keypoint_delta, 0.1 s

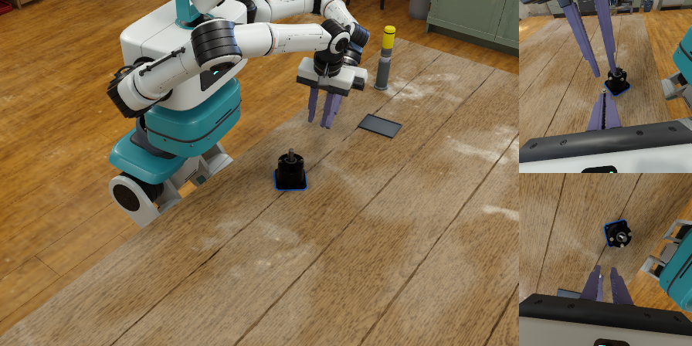R 148 814 1192, -5 98 19, -93 -11 35, 25. L 175 861 1237, -33 64 -69, -91 -2 42, 4. Base. Camera 982, 0 64 77, 100 0 0

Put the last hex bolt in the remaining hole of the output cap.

R501508501499500499501500501 L485503488497488490489490495 B500500500
